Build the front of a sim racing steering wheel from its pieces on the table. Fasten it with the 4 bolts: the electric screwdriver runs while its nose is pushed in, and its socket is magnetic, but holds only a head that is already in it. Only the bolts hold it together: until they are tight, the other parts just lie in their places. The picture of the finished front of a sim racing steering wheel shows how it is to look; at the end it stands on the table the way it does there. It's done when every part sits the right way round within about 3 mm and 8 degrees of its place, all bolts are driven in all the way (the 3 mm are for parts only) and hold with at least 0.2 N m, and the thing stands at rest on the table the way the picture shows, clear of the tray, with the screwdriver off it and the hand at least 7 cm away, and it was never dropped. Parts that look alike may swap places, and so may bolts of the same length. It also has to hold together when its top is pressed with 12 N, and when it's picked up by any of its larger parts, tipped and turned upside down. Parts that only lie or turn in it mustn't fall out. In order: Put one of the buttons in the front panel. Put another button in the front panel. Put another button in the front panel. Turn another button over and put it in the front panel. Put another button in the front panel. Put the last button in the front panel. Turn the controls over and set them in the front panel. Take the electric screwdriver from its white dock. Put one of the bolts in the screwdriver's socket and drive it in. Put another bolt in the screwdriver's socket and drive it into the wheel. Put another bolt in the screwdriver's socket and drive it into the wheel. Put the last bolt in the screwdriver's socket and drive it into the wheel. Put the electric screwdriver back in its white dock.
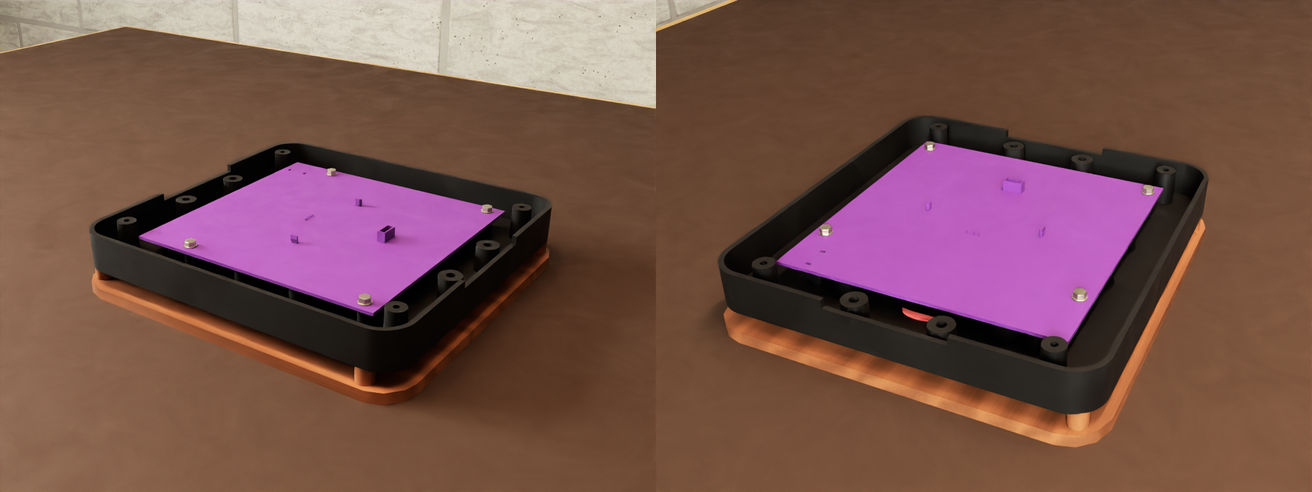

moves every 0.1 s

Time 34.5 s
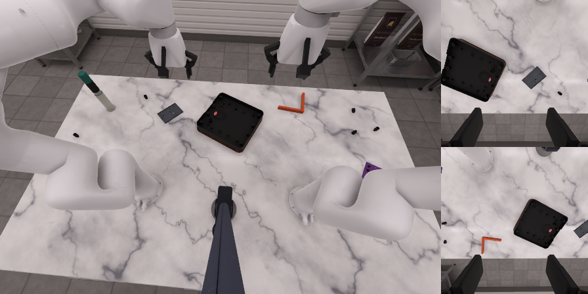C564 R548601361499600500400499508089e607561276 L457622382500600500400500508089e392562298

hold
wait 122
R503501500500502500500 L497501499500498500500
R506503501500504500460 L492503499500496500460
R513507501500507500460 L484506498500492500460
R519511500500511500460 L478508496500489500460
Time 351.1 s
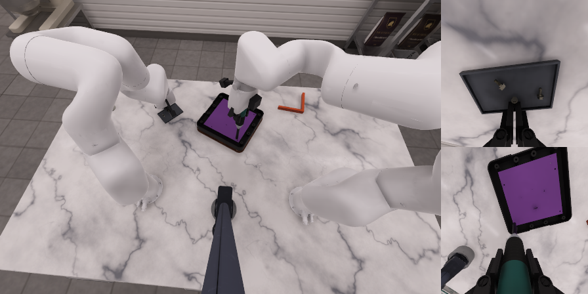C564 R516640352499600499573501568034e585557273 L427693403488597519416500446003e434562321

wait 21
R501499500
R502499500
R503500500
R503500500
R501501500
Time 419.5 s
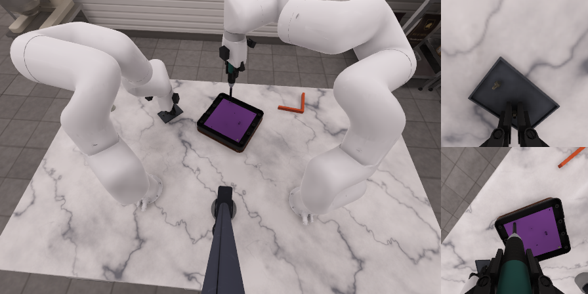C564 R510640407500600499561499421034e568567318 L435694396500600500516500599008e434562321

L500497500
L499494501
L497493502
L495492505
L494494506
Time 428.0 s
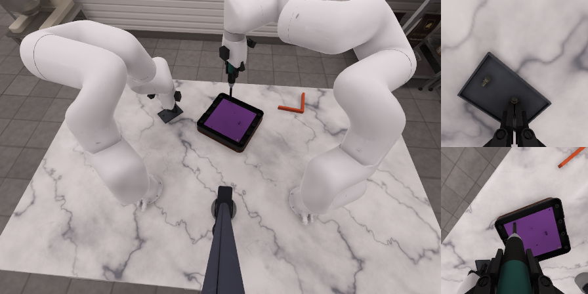C564 R510640407500600499561499421034e568567318 L437694399500600500516500599003e436563323

hold
hold
hold
hold
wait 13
R499500500
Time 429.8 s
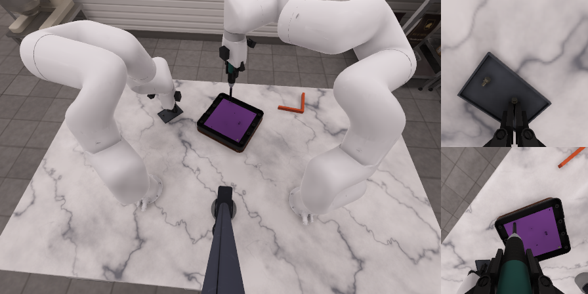C564 R510640407500600499561499421034e568567318 L437694400500600500516500599003e436563323

R498500500
R497501500
hold
R499500499
R500501499
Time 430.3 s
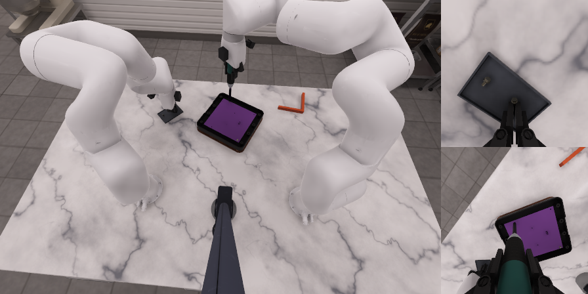C564 R509641407500600499561499421034e567568319 L437694400500600500516500599003e436563323

R500502500
hold
R501501500
R501501500
R501502500
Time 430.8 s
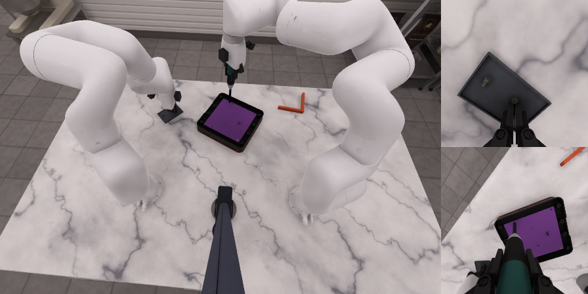C564 R509642407500600500561500421034e567568319 L437694400500600500516500599003e436563323

R500501500
R500501500
R500501500
hold
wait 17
R500500500
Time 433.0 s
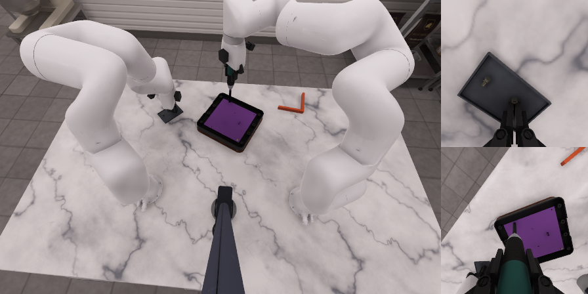C564 R509643407500600499561500421034e567568319 L437694400500600500516500599003e436563323

R500502500
R500505500
R500507500
R500508500
hold
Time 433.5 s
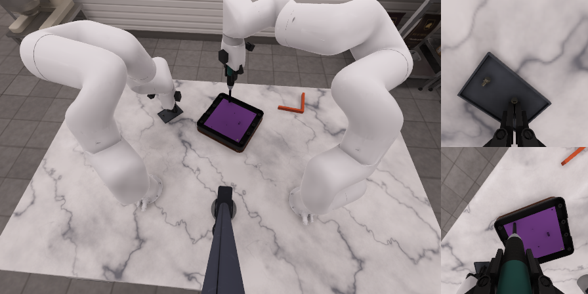C564 R509644407500600499561499421034e567568319 L437694400500600500516500599003e436563323

hold
R501507500
hold
R501507499
R501507499
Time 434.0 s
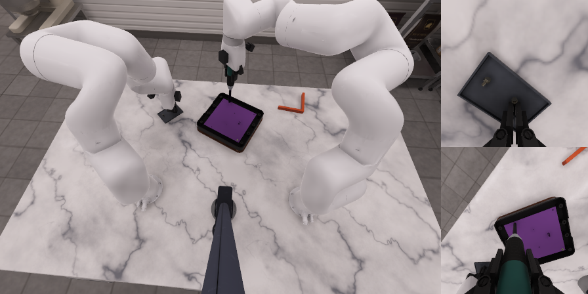C564 R509644407500600500561500421034e567568319 L437694400500600500516500599003e436563323

hold
hold
hold
R501508499
hold
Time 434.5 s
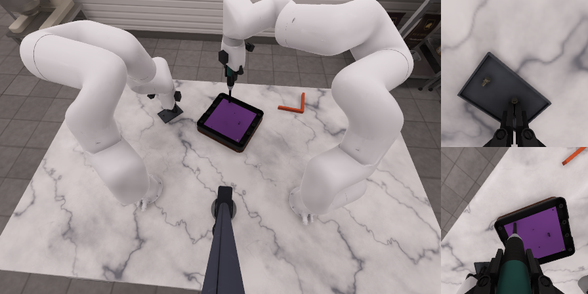C564 R509645407500600500561500421034e567568319 L437694400500600500516500599003e436563323

hold
hold
hold
R501508499
hold
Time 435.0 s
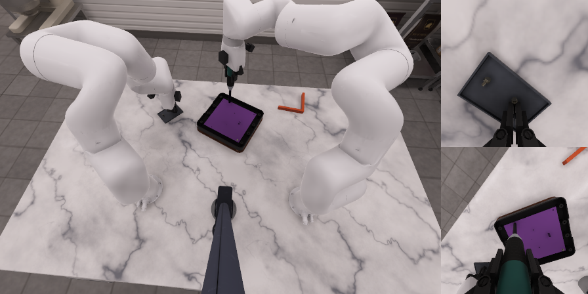C564 R509645407500600500561500421034e567568319 L437694400500600500516500599003e436563323

hold
hold
R501508499
hold
hold
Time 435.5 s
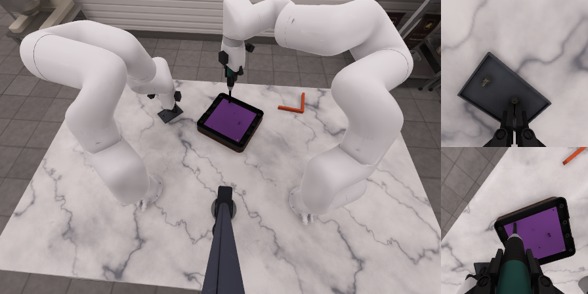C564 R509645407500600500561500421034e567568319 L437694400500600500516500599003e436563323

hold
R501508499
hold
hold
hold
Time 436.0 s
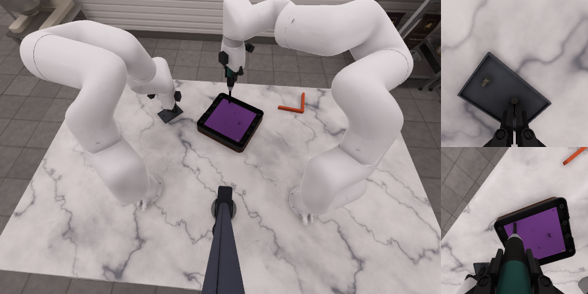C564 R509645407500600500562500421034e567568319 L437694400500600500516500599003e436563323

hold
hold
Re496500499
hold
R500507499
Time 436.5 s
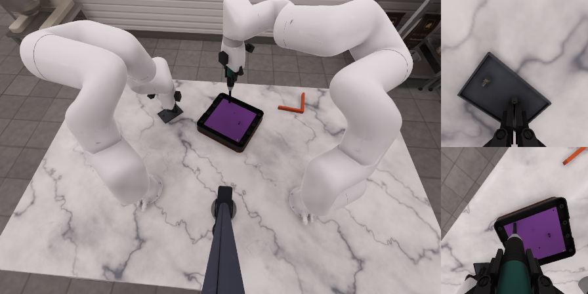C564 R509646407500600500561500421034e566568319 L437694400500600500516500599003e436563323

hold
hold
hold
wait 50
L500499500
R501506499 L500497500
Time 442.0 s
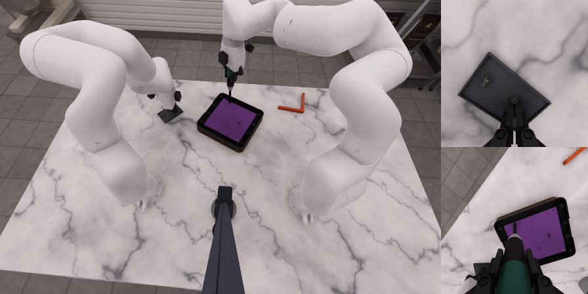C564 R509645407500600500561500421034e566568319 L437694400500600500516500599003e436563323

R501503499 L500493500
R501500499 L500487500
R501496500 L500479500
R501490500 L501471500
R501481499 L501467500500501500500
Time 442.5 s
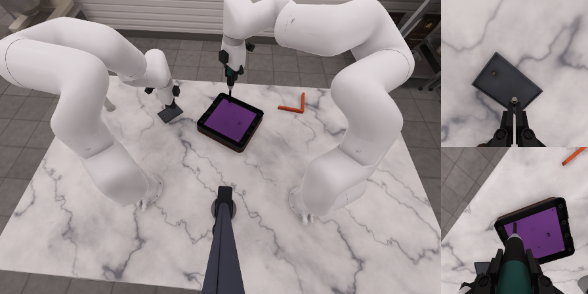C564 R509643407500600500561500421034e567568318 L437683399500600501516499599003e430560317

R500470498500499499500 L502468500500503499500
R498468495500497500500 L503473499500505497500
R497470487499494500500 L507480498501509495500
R496473479500491500500 L510488496502512495500
R494479470500486500500 L513496495502515494500
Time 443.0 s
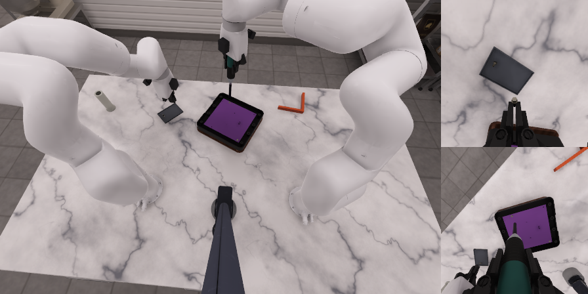C564 R509626400500600500569500428034e569563313 L442671398507600502531496595003e422556308

R492486464499483500500 L514499495503516493500
R492487461499482500500 L514500495504516492500
R491486462500483501500 L514499496505516492500
R492488465500484501500 L514500496506517492500
R495491473499487500500 L514500496506516493500
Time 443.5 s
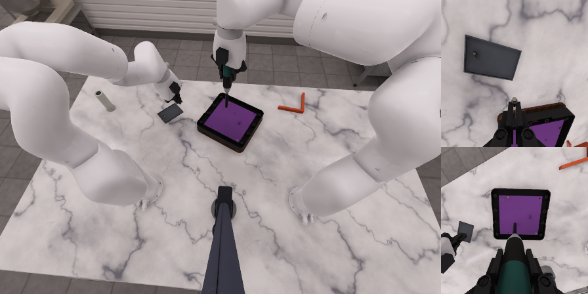C564 R504622381499600499588500453034e573560301 L448672396522597506557482580003e418557305

R497493482499492500500 L514501495506516493500
R498496490500496500500 L514499496507516493500
R499498496500498500500 L514500496507516493500
R499499498 L513499496508515494500
L514499495508515494500
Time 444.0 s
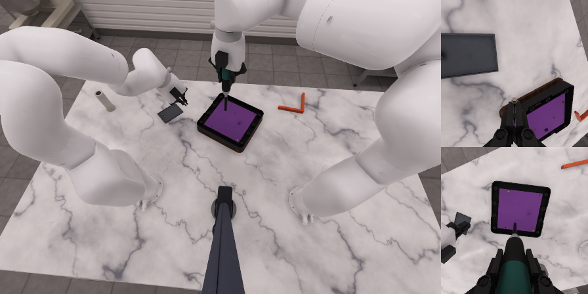C564 R503621377499600499591500458034e574559298 L455672394535593510574466558003e416557304

L514499496508515494500
L514499496508515494500
L513500495509515494500
L513500495510515494500e492501501
L514500495511515494500
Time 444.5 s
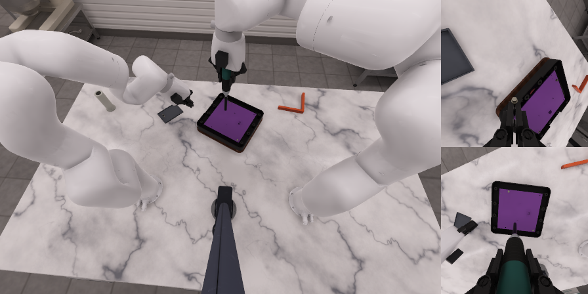C564 R503621377499600499591500458034e574559298 L462672391548587513582450529003e413557304

L513500495511514494500
L514500494511514494500
L513500495511513494500
L513500495512513495500
L513500495512513495500
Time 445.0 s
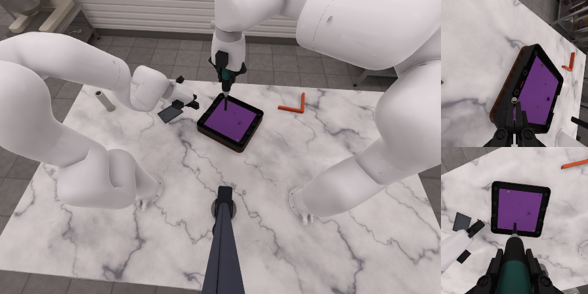C564 R503621377499600499591500458034e574559298 L469672389560578517579439497003e411558305

L514499495513513495500
L514499495513513495500
L513499495513512495500
L512499496513512496500
L513499496514512496500
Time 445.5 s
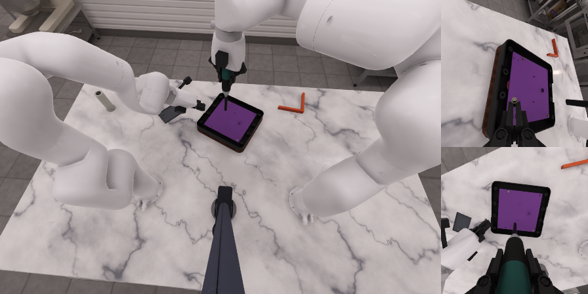C564 R503621377499600499591500458034e574559298 L476672386571568520570438465003e411558307

L514499496514511495500
L514499496514511495500
L513500496515511496500
L513500496515510496500
L514500495515509495500
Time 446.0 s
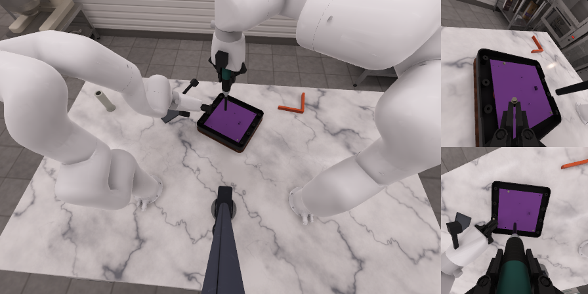C564 R503621377499600499591500458034e574559298 L484671384580556522556446437003e417558308

L513499495516509495500
L512499495516509496500
L512499495516508496500
L512499495517508496500
L513499496517507496500
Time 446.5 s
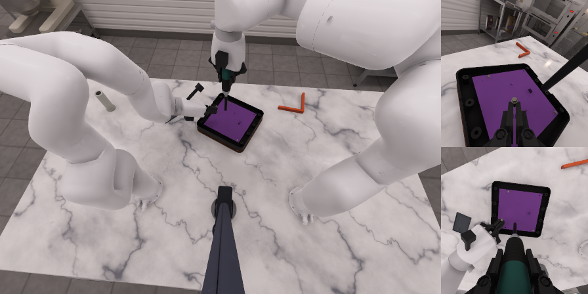C564 R503621377499600499591500458034e574559298 L490671381587543524541465416003e426558309

L513498496517507496500e525503501
L514498495517506496500
L513498494517506495500
L513499494516505496500
L510500496514504497500
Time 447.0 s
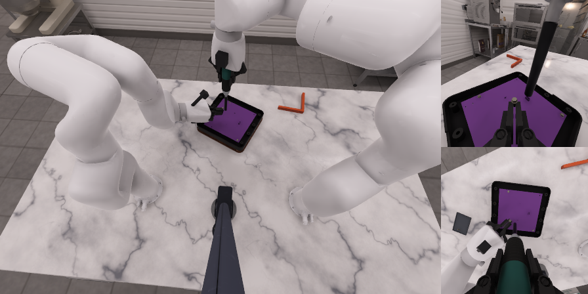C564 R503621377499600499591500458034e574559298 L498670379592530526530490405003e438560309

L509500497512503497500
L506500498508502498500
L503500498505501499500
hold
L500500499
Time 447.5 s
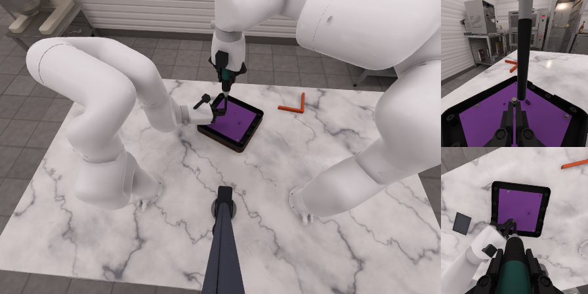C564 R503621377499600499591500458034e574559298 L500670378593525526527500404003e444562310

hold
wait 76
R500498504
R499499507
R500501507
R500503503
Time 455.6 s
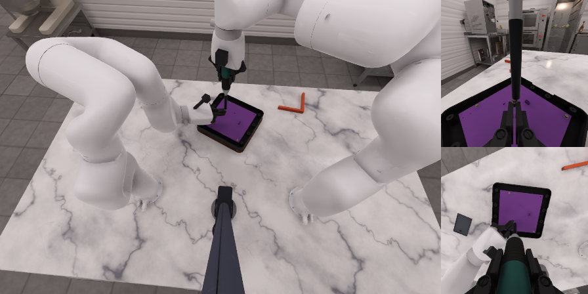C564 R503621379500600499591500458034e573559299 L500670378593525526527500404003e444562310

hold
hold
hold
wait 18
R500500501
hold
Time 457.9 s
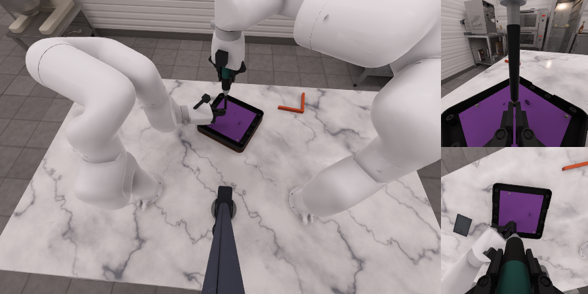C564 R503622380499600499591500458034e573559299 L500670378593525526527500404003e444562310

R500501500500498500500
R500500500500496500500
R500501499500492500500
R500501500500489500500
R499501500500486500500
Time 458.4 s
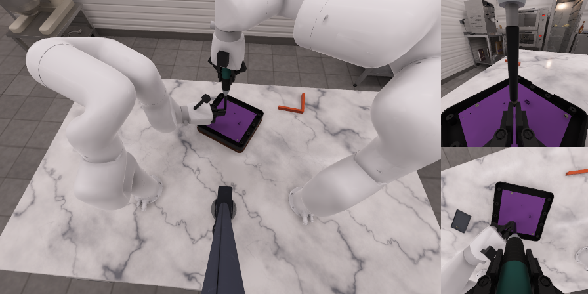C564 R503622380499600499595500468034e573559299 L500670378593525526527500404003e444562310

R499501500500484500500
R499500499500483500500
R500500499500482500500
R500501500499482500500
R500501500499482500500
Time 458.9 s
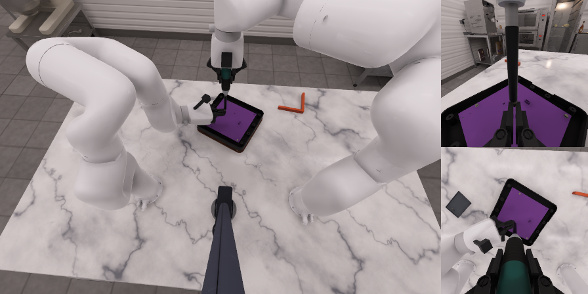C564 R502622380500600499600500496034e573559299 L500670378593525526527500404003e444562310

R500501500500483500500
R500500499500483500500
R500500499500483500500
R500500500500483500500
R499500499500483499500
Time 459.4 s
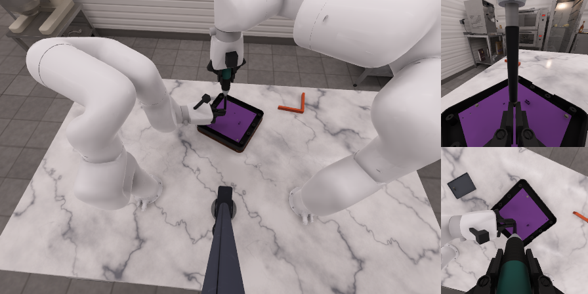C564 R502622379499600499595501530034e573559299 L500670378593525526527500404003e444562310

R500500500499482500500
R500501500499482500500 L500499500
R500500500500483500500
R499500499500483499500
R500500499500483500500
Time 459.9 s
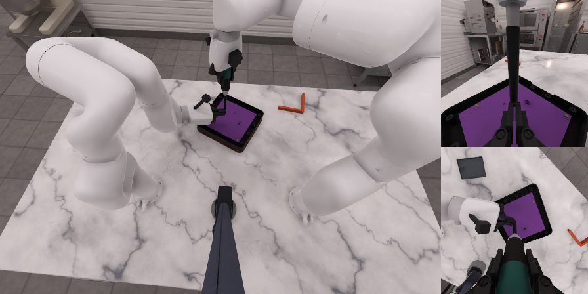C564 R502622379500600499581500559034e573559300 L500670378593525526527500404003e444562310

R500500500500483500500
R500500500500483500500
R500500500500482500500 L500499500
R500500500500483500500
R500500499500485500500
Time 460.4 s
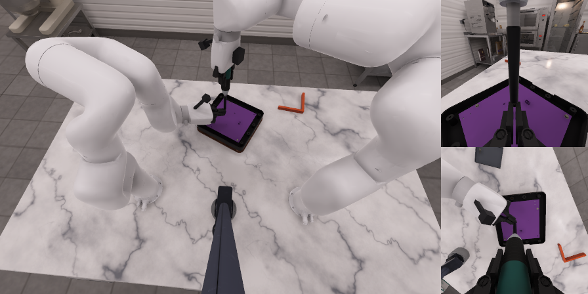C564 R502622379500600499558501582034e573559300 L500670378593525526527500404003e444562310

R500500499501487500500
R500500500500491500500
R500500500500494500500
R500500500
hold
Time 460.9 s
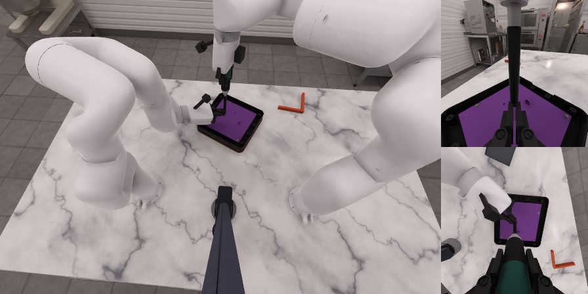C564 R503620379500600499545501589034e574558299 L501668378593525526527500404003e445560310

hold
hold
hold
hold
hold
hold
hold
L500499500500500499500
hold
hold
R500500500
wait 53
R500500500500501500500
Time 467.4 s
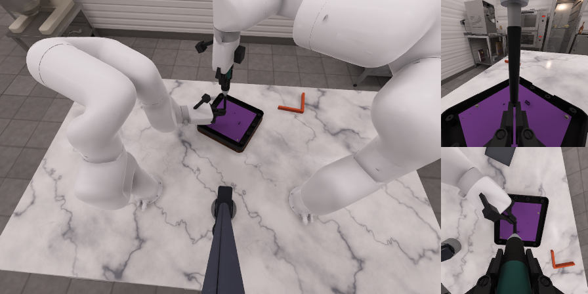C564 R502622379500600499545501589034e573559300 L500670378593525526527500404003e444562310

R500500500500503500500
R501499500500507500500
R501499500500511500500
R501499500500514500500
R500500500500516500500
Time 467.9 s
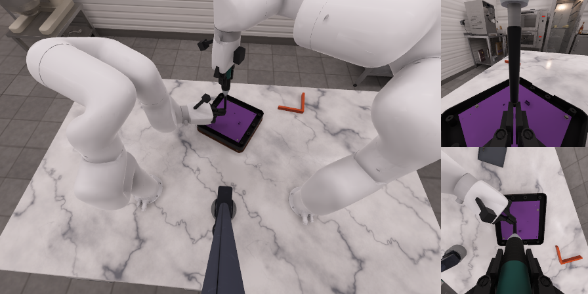C564 R502622379500600499558501582034e573559299 L500670378593525526527500404003e444562310

R500500500500517500500
R500500500500517500500
R501499500500517500500
R500500500500517500500
R500500501500517500500
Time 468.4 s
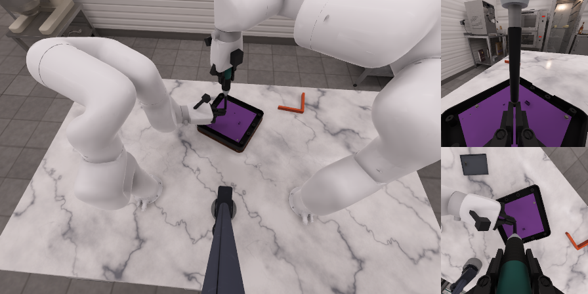C564 R503622379500600499580501560034e573559299 L500670378593525526527500404003e444562310

R500500501500518500500
R501500501500518500500 L500500500
R500500500500517500500
R500500500500517500500
R500499501500517500500
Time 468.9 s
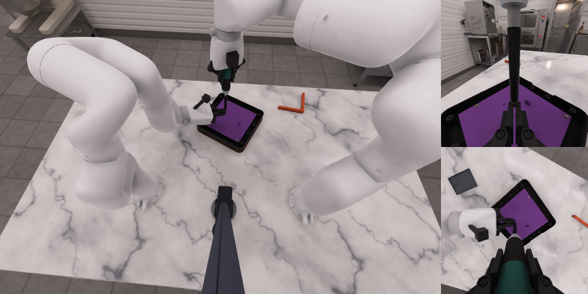C564 R503622379500600499595501531034e573559299 L500670378593525526527500404003e444562310

R501500501500517500500
R500500501500518500500
R500500500500518500500
R500500500500518500500
R500500500500517500500
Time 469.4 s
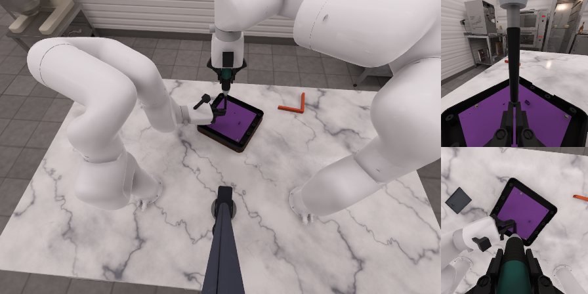C564 R503622380499600499600501498034e573559300 L500670378593525526527500404003e444562310

R500500500500517500500
R500500500500517500500
R501500500500517500500
R500499500500516500500
R500499500500514500500
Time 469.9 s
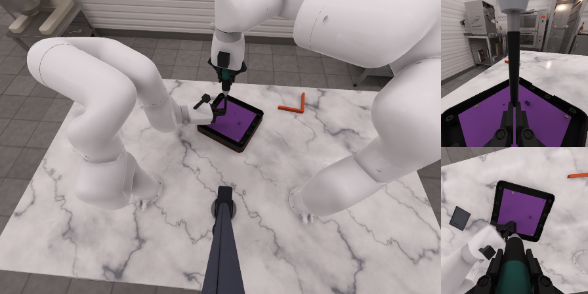C564 R503623380499600499595500468034e573559299 L500670378593524526527500404003e444562310

R500500500500510500500
R500500500500506500500
hold
R500501500
hold
hold
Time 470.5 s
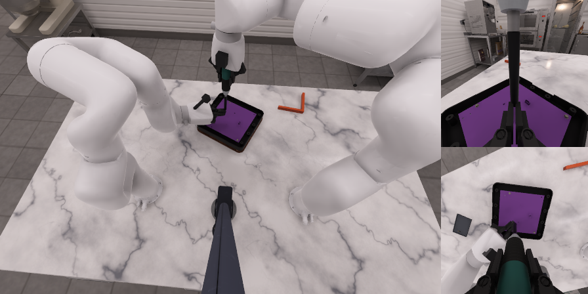C564 R503623380499600499591500458034e573559299 L500670378593525526527500404003e444562310

hold
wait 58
L500499500500500500514
L500499500500500500504
L499499500
L497499499
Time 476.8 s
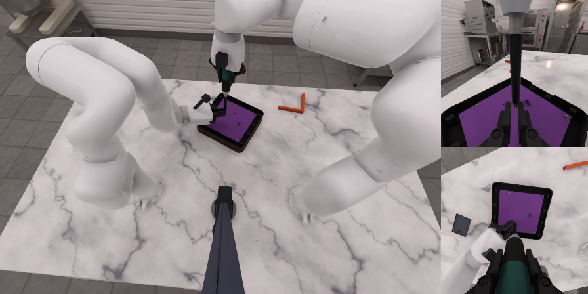C564 R503623379499600499591500458034e573559299 L500670378593525526527500404010e444562310

R500499501 L493498497
L486497496
L478495494
L471493493499500501500
R502498501 L467493494496500502503
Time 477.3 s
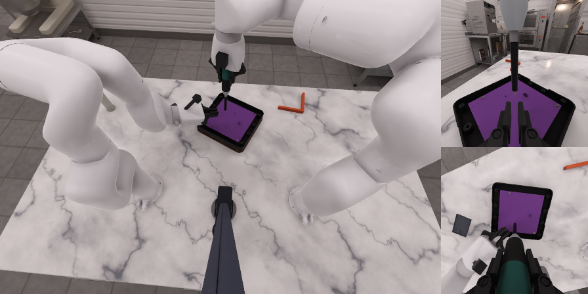C564 R503624380499600499591500458034e573559299 L489667375593525527528499404010e431559310

R506499502 L469496496492499503500
R514501505 L473499498489498504500e433503490
R523503507 L479501502487497506500
R533505509 L482502506485496507500
R541506510 L485502506484496508500
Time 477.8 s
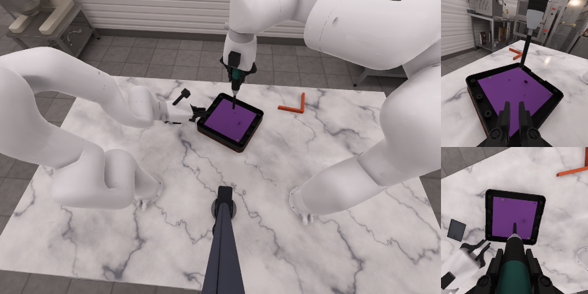C564 R516624383499600499591500458034e577557296 L478666376589539524534480408013e403558305

R546507510 L485502506483494508500
R547507511 L486502505484493508500
R543509511 L486502505485493508500
R536512509 L486501505485493508500
R526516506 L486501505485492507500
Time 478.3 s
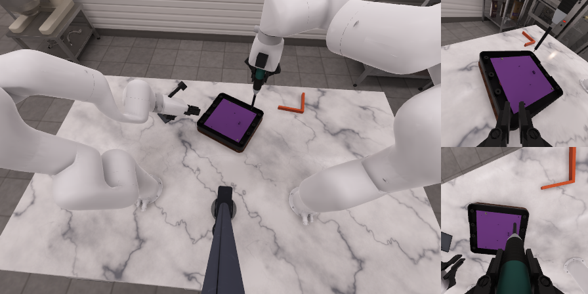C564 R536631388499600499591501458034e580557292 L469668378579557521549461422013e396560299

R517518504 L486502505486491507500
R509518502 L485503505486491508500
R504515501 L485502505486491508500
R502511500 L484502505486490508500
R500506500 L485503505486490508500
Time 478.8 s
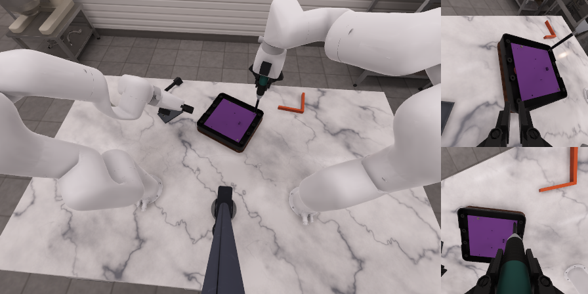C564 R541638389499600499591500458034e581556292 L462668381567572517567452443013e401558295

R499502500 L485502506487490509500
L485502505488489509500
L484501505488488508500
L484501505488488508500
L485501505489488509500
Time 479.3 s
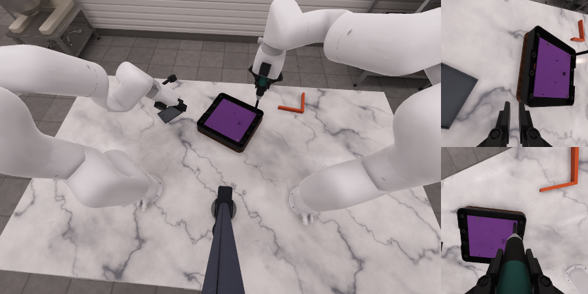C564 R540640389499600499591500458034e580557293 L453670384552585512583453470013e406558294

L485502504490488509500
L484502505490488509500
L484502505490488509500
L484502505491487510500
L484502505492486510500
